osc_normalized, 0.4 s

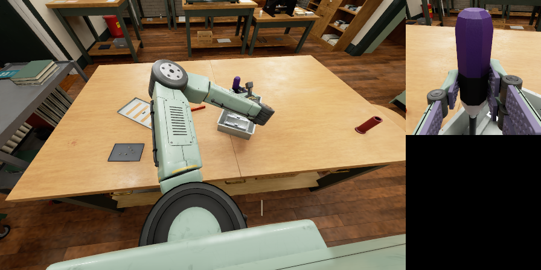R 804 -261 906, 97 10 -24, 11 -99 0, 30. Base. Head -8 54. Camera 229 -10 1341, 58 -8 -81, -14 -99 0

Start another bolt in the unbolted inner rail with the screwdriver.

[0.015, -0.006, -0.014, 0.000, 0.000, 0.000, 1.00, 0.000, 0.000, 0.000, 0.000, 0.000]
